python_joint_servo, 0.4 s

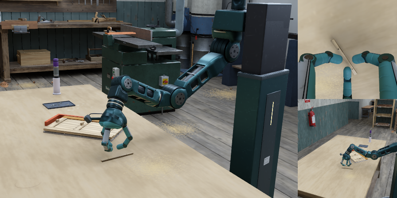R joints -82 53 62 19 -80 153, 125 606 32, 0 0 -100, 38 -92 0, 25, tips 0 -21 136, 18 10 137, -18 10 137. Torso joints 486. Base. Camera -926 1497 593, 68 -69 -26, -71 -71 3
arm.servo_j([-1.437, 0.930, 1.076, 0.333, -1.395, 2.664])
arm.gripper.move(0.025)
arm.move_thumb(0.000, -0.021, 0.136)
arm.move_index(0.018, 0.010, 0.137)
arm.move_middle(-0.018, 0.010, 0.137)
torso.move(0.486)
base.move(0.000, 0.000, 0.000)

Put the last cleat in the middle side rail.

arm.servo_j([-1.469, 0.932, 0.937, 0.321, -1.246, 2.650])
arm.gripper.move(0.022)
arm.move_thumb(0.000, -0.020, 0.136)
arm.move_index(0.016, 0.009, 0.136)
arm.move_middle(-0.016, 0.009, 0.136)
